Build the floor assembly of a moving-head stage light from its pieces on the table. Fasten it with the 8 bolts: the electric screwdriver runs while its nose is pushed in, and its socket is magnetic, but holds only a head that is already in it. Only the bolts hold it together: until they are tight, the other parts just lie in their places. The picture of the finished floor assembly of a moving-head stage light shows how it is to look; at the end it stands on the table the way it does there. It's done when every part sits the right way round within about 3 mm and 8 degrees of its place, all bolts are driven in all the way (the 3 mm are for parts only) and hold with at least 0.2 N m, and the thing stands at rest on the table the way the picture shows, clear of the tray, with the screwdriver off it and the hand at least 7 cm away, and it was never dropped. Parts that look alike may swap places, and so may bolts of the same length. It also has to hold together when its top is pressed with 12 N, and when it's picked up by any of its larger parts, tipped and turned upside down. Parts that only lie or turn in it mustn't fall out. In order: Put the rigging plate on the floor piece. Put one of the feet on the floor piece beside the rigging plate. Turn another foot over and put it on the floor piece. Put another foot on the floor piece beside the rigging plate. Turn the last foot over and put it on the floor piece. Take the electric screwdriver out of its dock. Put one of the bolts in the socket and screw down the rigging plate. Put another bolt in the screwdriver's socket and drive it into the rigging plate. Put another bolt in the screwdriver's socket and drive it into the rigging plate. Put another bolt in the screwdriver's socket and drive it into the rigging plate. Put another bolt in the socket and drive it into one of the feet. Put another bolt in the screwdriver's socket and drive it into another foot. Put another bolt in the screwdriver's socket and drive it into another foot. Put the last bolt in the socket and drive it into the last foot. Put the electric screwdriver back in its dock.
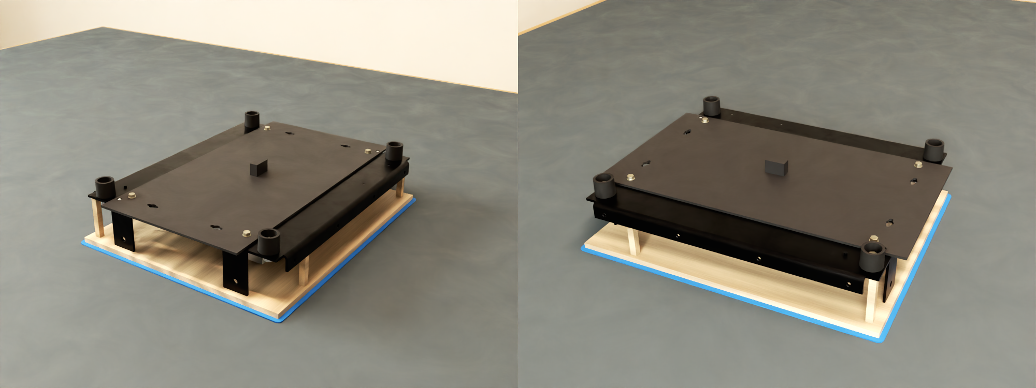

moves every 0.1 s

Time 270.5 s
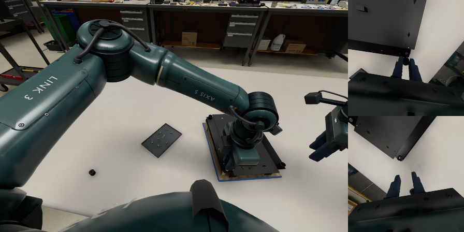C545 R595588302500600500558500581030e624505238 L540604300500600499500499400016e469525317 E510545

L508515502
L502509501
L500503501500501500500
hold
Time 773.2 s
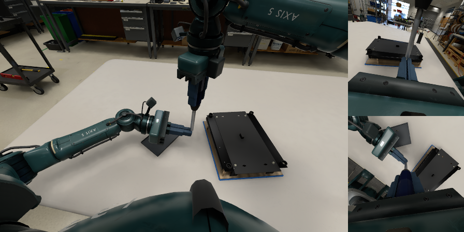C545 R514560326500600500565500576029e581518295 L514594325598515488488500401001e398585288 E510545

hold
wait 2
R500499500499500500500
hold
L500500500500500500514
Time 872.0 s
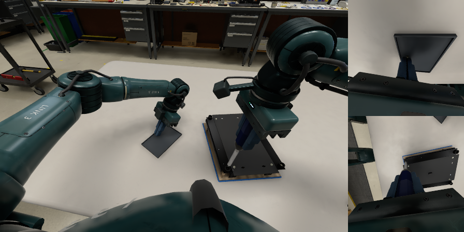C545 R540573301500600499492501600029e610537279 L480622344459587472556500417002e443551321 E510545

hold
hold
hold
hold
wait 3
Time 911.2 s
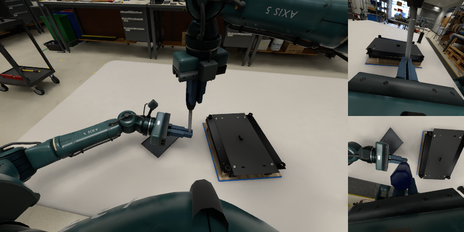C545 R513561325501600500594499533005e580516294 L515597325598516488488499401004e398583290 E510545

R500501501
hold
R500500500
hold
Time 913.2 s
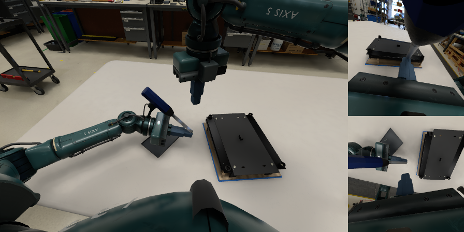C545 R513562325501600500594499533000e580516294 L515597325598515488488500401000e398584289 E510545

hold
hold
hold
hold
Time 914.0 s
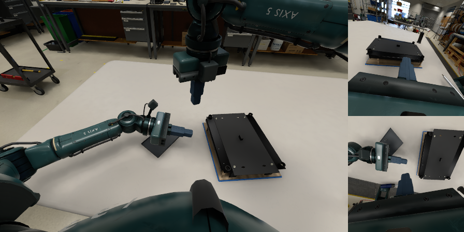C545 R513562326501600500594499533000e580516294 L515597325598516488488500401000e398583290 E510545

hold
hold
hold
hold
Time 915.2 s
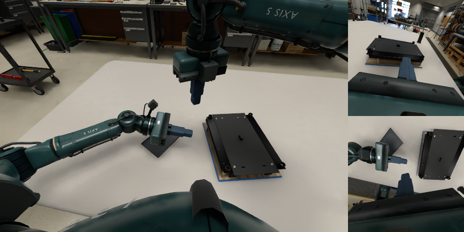C545 R513562326501600500594499533000e580516294 L515597325598516488488500401000e398583290 E510545

hold
hold
hold
hold
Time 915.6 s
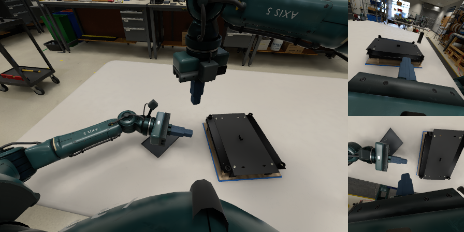C545 R513562326501600500594499533000e580516294 L515597325598516488488500401000e398583290 E510545

hold
hold
hold
hold
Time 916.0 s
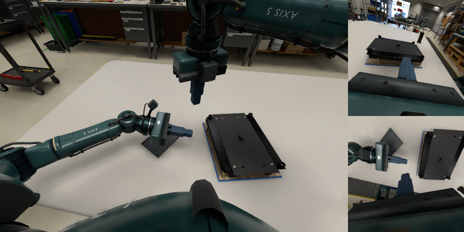C545 R513562326501600500594499533000e580516294 L515597325598516488488500401000e398583290 E510545

hold
hold
hold
hold
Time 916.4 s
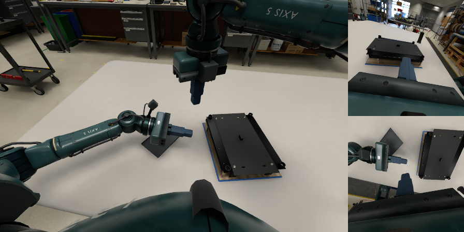C545 R513562326501600500594499533000e580516294 L515597325598516488488500401000e398583290 E510545

hold
hold
hold
hold
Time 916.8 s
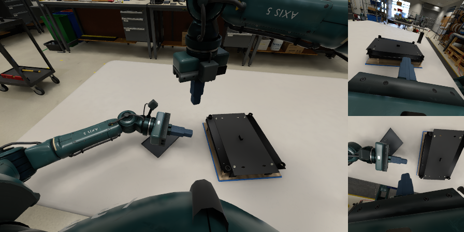C545 R513562326501600500594499533000e580516294 L515597325598516488488500401000e398583290 E510545

hold
hold
hold
hold
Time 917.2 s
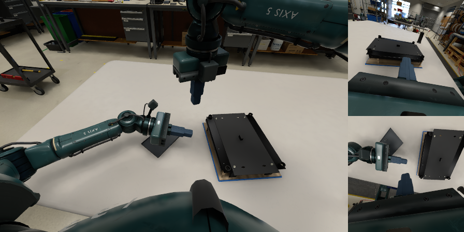C545 R513562326501600500594499533000e580516294 L515597325598516488488500401000e398583290 E510545

hold
hold
hold
hold
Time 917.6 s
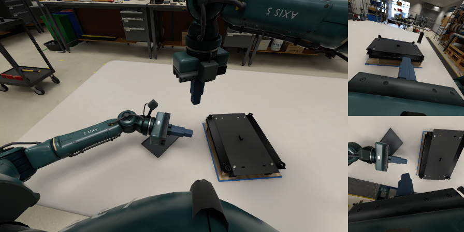C545 R513562326501600500594499533000e580516294 L515597325598516488488500401000e398583290 E510545

hold
hold
hold
hold
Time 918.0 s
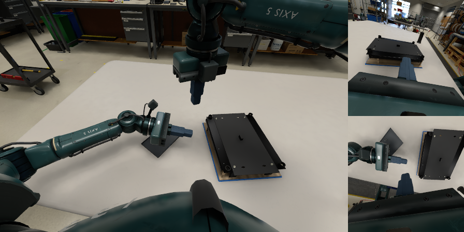C545 R513562326501600500594499533000e580516294 L515597325598516488488500401000e398583290 E510545

hold
hold
hold
hold
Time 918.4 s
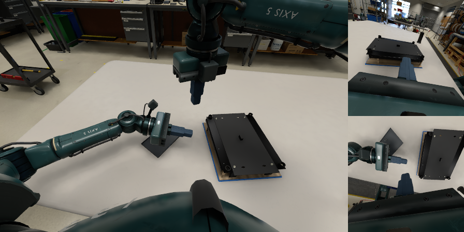C545 R513562326501600500594499533000e580516294 L515597325598516488488500401000e398583290 E510545

hold
hold
hold
hold
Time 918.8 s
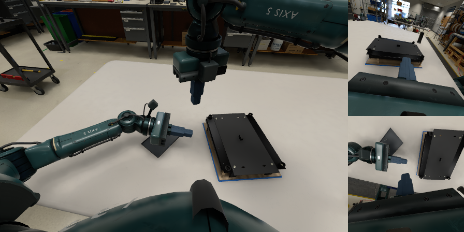C545 R513562326501600500594499533000e580516294 L515597325598516488488500401000e398583290 E510545

hold
hold
hold
hold
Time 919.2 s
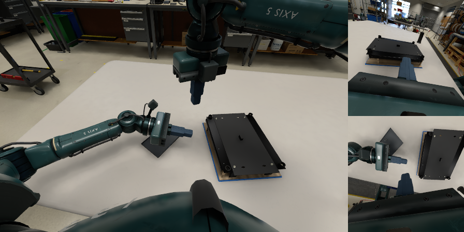C545 R513562326501600500594499533000e580516294 L515597325598516488488500401000e398583290 E510545

hold
hold
hold
hold
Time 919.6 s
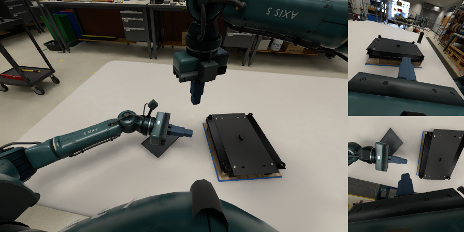C545 R513562326501600500594499533000e580516294 L515597325598516488488500401000e398583290 E510545

hold
hold
hold
hold
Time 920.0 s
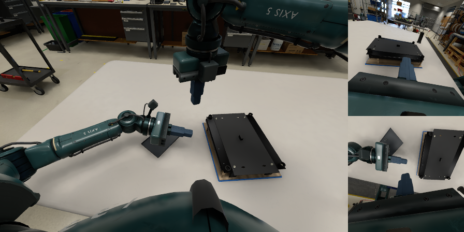C545 R513562326501600500594499533000e580516294 L515597325598516488488500401000e398583290 E510545

hold
hold
hold
hold
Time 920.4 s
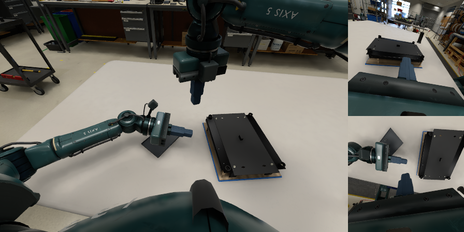C545 R513562326501600500594499533000e580516294 L515597325598516488488500401000e398583290 E510545

hold
hold
hold
hold
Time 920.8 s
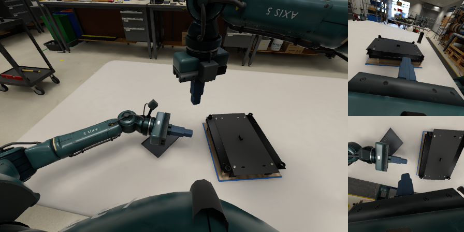C545 R513562326501600500594499533000e580516294 L515597325598516488488500401000e398583290 E510545

hold
hold
hold
hold
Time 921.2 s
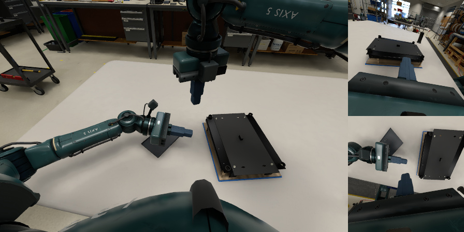C545 R513562326501600500594499533000e580516294 L515597325598516488488500401000e398583290 E510545

hold
hold
hold
hold
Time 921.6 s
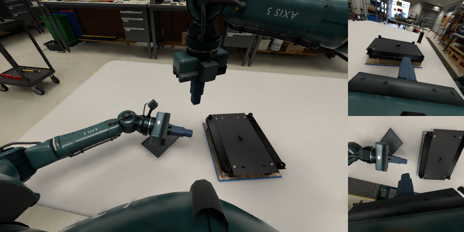C545 R513562326501600500594499533000e580516294 L515597325598516488488500401000e398583290 E510545

hold
hold
hold
hold
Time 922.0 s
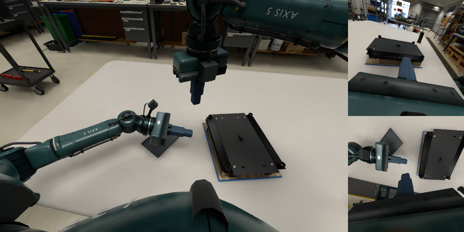C545 R513562326501600500594499533000e580516294 L515597325598516488488500401000e398583290 E510545

hold
hold
hold
hold
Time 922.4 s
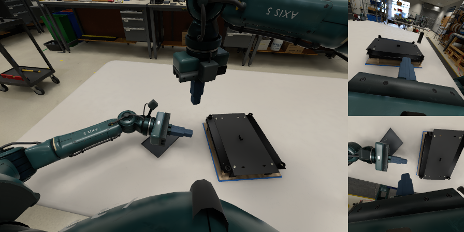C545 R513562326501600500594499533000e580516294 L515597325598516488488500401000e398583290 E510545

hold
hold
hold
hold
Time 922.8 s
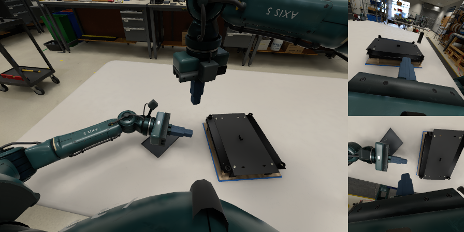C545 R513562325501600500594499533000e580516294 L515597325598516488488500401000e398583290 E510545

hold
hold
hold
hold
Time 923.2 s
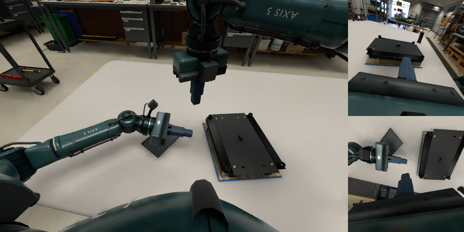C545 R513562326501600500594499533000e580516294 L515597325598516488488500401000e398583290 E510545

hold
hold
hold
hold
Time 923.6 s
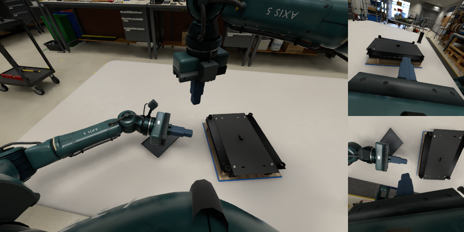C545 R513562326501600500594499533000e580516294 L515597325598516488488500401000e398583290 E510545

hold
hold
hold
hold
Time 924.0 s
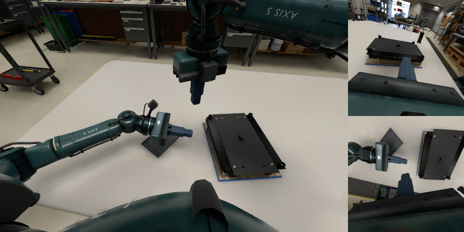C545 R513562326501600500594499533000e580516294 L515597325598516488488500401000e398583290 E510545

hold
hold
hold
hold
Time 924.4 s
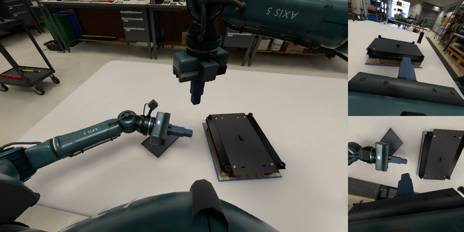C545 R513562326501600500594499533000e580516294 L515597325598516488488500401000e398583290 E510545

hold
hold
hold
hold
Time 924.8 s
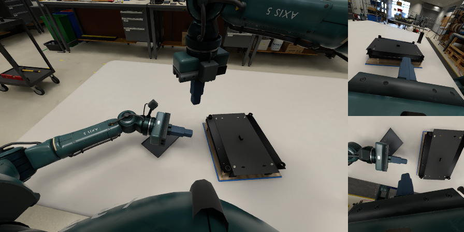C545 R513562326501600500594499533000e580516294 L515597325598516488488500401000e398583290 E510545

hold
hold
hold
hold
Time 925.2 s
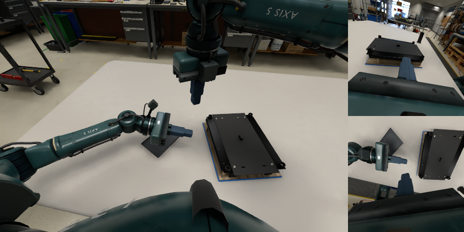C545 R513562326501600500594499533000e580516294 L515597325598516488488500401000e398583290 E510545

hold
hold
hold
hold
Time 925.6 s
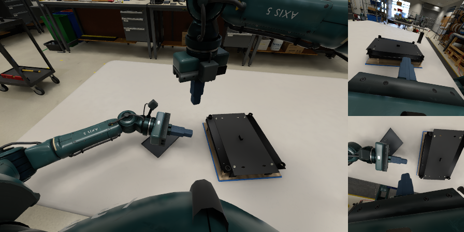C545 R513562326501600500594499533000e580516294 L515597325598516488488500401000e398583290 E510545

hold
hold
hold
hold
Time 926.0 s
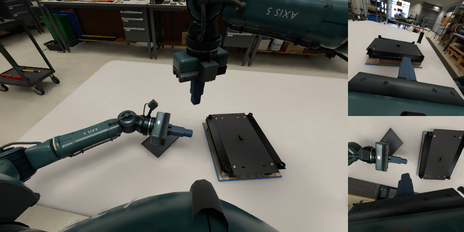C545 R513562326501600500594499533000e580516294 L515597325598516488488500401000e398583290 E510545

hold
hold
hold
hold
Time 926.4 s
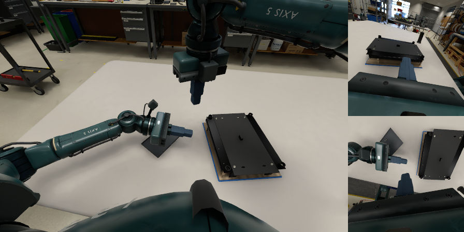C545 R513562326501600500594499533000e580516294 L515597325598516488488500401000e398583290 E510545

hold
hold
hold
hold
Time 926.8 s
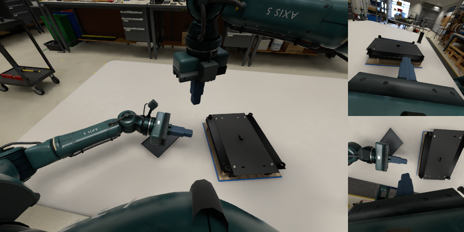C545 R513562326501600500594499533000e580516294 L515597325598516488488500401000e398583290 E510545

hold
hold
hold
hold
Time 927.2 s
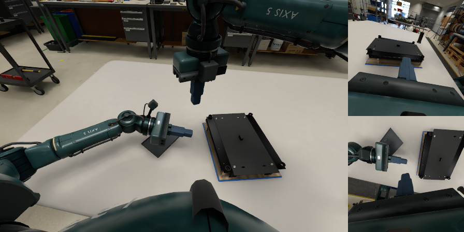C545 R513562326501600500594499533000e580516294 L515597325598516488488500401000e398583290 E510545

hold
hold
hold
hold
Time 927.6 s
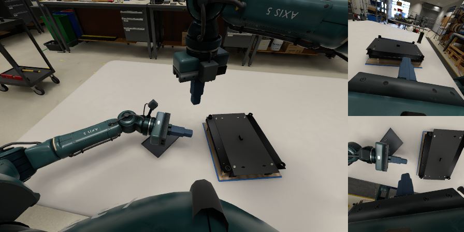C545 R513562326501600500594499533000e580516294 L515597325598516488488500401000e398583290 E510545

hold
hold
hold
hold
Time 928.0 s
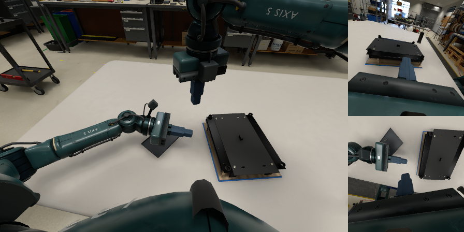C545 R513562326501600500594499533000e580516294 L515597325598516488488500401000e398583290 E510545

hold
hold
hold
hold
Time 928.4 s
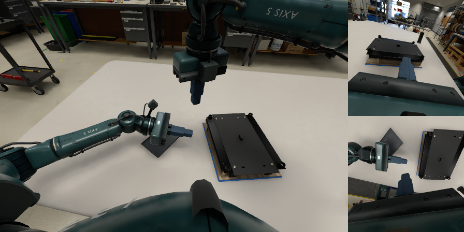C545 R513562326501600500594499533000e580516294 L515597325598516488488500401000e398583290 E510545

hold
E497507
E488529
E476558
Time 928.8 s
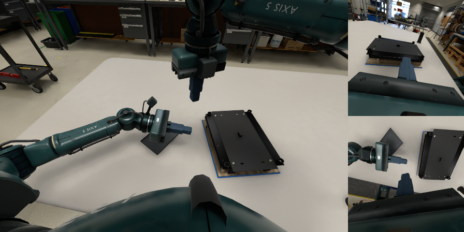C546 R513561326501600500594499534000e580515295 L514596326598516489489500401000e398582289 E509547

E467580
E465582
E474562
hold
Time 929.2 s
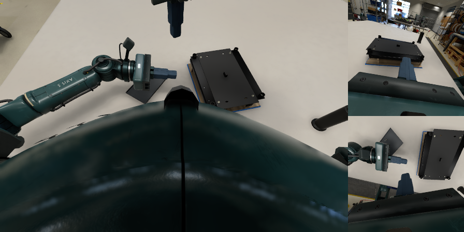C564 R501560335501600500588499547000e572514314 L502595335599516503503500400000e392581282 E502564

hold
hold
hold
hold
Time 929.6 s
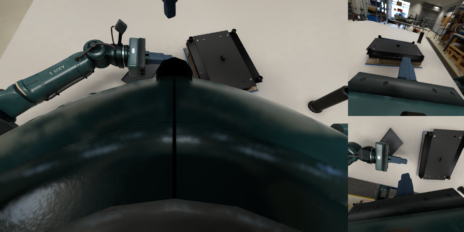C569 R497553329501600500587499550000e569507311 L498588329599516506506500400000e390574272 E500569

hold
hold
hold
hold
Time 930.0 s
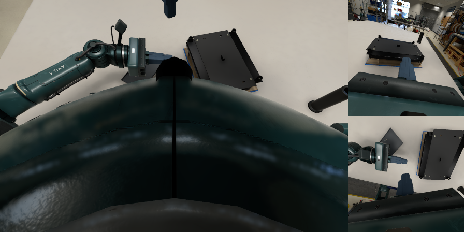C569 R497553329501600500587499550000e568507311 L498588329599516506506500400000e390574272 E500569

hold
hold
hold
hold
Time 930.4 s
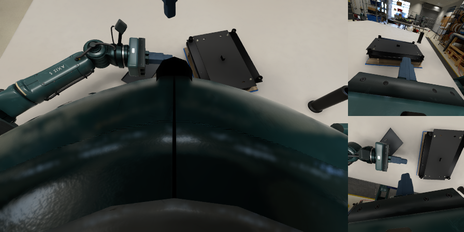C569 R497553329501600500587499550000e568507311 L498588329599516506506500400000e390574272 E500569

hold
hold
hold
hold
